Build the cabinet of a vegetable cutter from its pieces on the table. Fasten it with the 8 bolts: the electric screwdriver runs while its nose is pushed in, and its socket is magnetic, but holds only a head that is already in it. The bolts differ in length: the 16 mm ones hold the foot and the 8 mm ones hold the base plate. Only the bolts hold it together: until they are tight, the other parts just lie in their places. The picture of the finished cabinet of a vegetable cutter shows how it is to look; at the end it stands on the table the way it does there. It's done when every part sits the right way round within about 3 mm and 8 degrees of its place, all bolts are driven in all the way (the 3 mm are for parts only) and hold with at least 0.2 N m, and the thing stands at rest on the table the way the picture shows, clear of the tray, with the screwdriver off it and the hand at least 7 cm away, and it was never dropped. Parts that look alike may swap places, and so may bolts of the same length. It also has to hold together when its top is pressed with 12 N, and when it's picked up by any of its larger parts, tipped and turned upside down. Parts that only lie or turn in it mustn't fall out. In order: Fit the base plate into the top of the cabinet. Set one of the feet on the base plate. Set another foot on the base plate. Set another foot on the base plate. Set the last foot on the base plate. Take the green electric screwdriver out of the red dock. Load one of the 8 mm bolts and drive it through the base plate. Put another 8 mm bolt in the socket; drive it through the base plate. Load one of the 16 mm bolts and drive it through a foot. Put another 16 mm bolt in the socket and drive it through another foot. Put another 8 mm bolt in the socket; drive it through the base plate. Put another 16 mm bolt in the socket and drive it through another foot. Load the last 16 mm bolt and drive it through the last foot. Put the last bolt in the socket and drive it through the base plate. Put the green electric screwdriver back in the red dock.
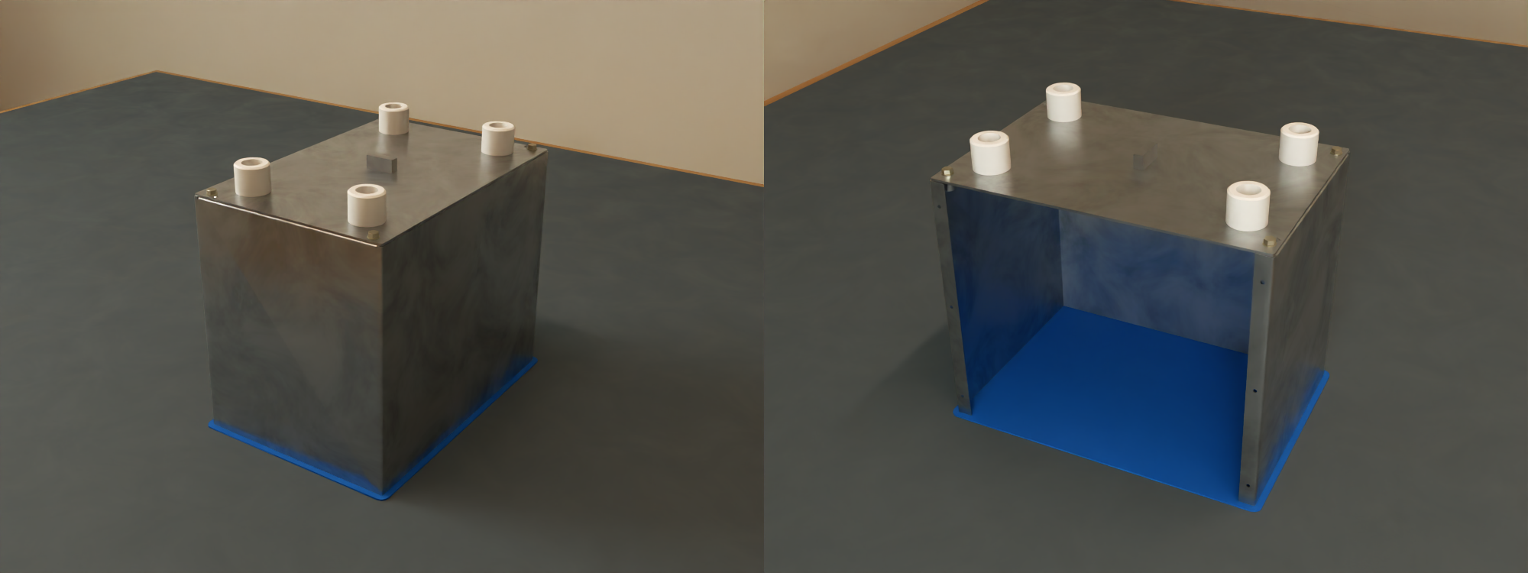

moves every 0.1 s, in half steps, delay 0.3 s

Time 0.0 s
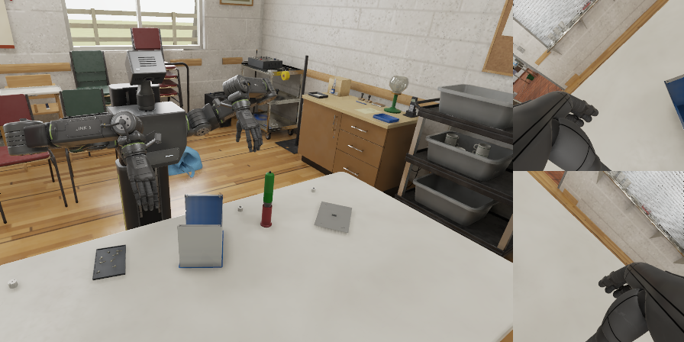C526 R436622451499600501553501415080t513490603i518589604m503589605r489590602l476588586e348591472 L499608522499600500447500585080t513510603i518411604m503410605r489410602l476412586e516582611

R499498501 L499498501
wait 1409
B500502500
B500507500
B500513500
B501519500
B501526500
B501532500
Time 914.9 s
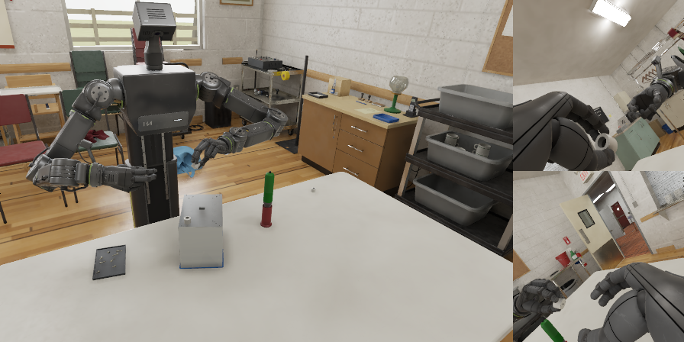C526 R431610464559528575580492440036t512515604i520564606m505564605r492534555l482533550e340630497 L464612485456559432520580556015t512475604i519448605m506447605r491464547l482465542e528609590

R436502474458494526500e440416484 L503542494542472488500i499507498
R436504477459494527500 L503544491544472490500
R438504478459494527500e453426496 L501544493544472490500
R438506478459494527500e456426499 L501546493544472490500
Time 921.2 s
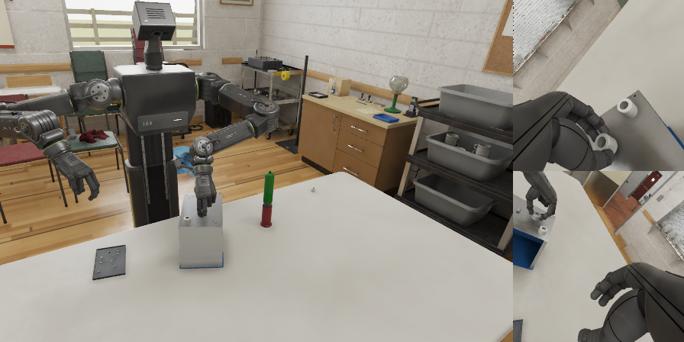C526 R394619447499600501592501461036t512515604i520564606m505564605r492534555l482533550e311587495 L466651481499600500475500597014t512475604i520448605m505447605r491464547l482465542e518591553

L501506504499500501500t500497499i500502499m500502499
L500502503t500501500i500499500m500499500
Lt500501500i500498500
Lt500501500i500498500m500498500
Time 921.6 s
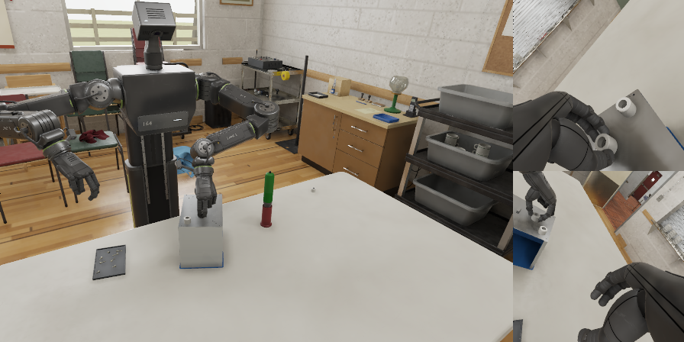C526 R394619447499600501592501461036t512515604i520564606m505564605r492534555l482533550e311587495 L467652481497600500475500597015t512475604i520448605m505447605r491464547l482465542e518592553

Lt500502500i500497500m500497500
Lt500506500i500493500m500493500r500501501l500501501
Lt501507500i500492500m500493500l501502502
Lt501505500r500502505l500501504
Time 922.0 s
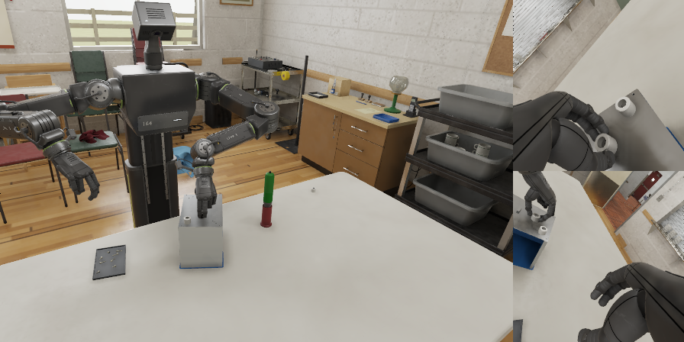C526 R394619447499600501592501461036t512515604i520564606m505564605r492534555l482533550e311587495 L466653481497600499475500597019t511477604i520446605m505445605r491464547l482465542e518592553

Li500498500r500501503l500501503
Lr500501506l500501505
hold
Lr500500504
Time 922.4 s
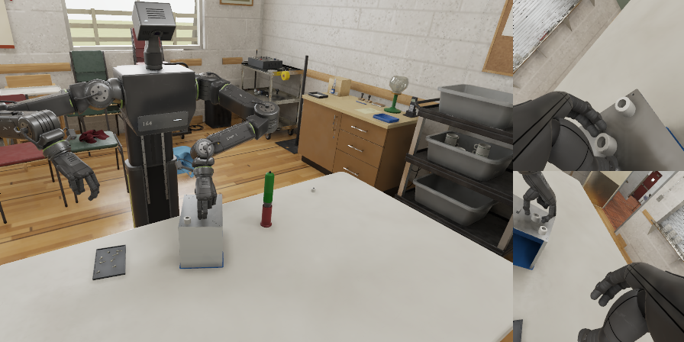C526 R394619447499600501592501461036t512515604i520564606m505564605r492534555l482533550e311587495 L466653481497600499475500597032t512483604i520438605m505438605r492466550l482466545e518592553

Lr500500502
Ll500500501
hold
hold
hold
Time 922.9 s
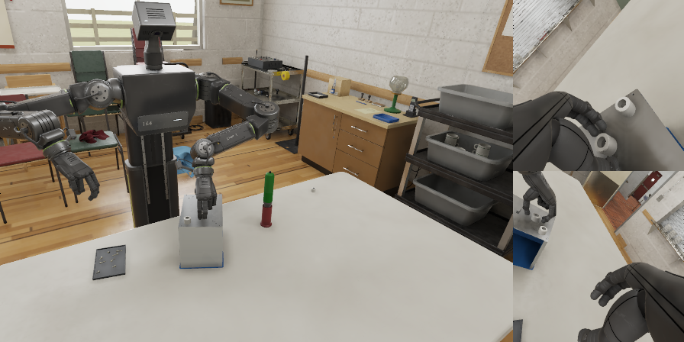C526 R394619447499600501592501461036t512515604i520564606m505564605r492534555l482533550e311587495 L466653481497600499475500597033t512484604i520438605m505438605r492466555l482467549e518592553

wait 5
L500498503500508500500
L500498503499522499500
L500498503497542500500
L500498503497564500500e520474520
L503498503497578500500
L503498503497586500500
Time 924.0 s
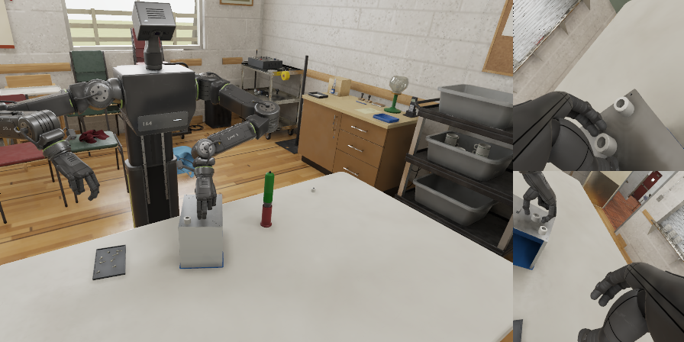C526 R394619447499600501592501461036t512515604i520564606m505564605r492534555l482533550e311587495 L466653481498600499482500598033t512484604i520438605m505438605r492466555l482467550e519592554

L503498503497586500500
L503498503497586500500
L503496500497586500500
L501496499497586500500
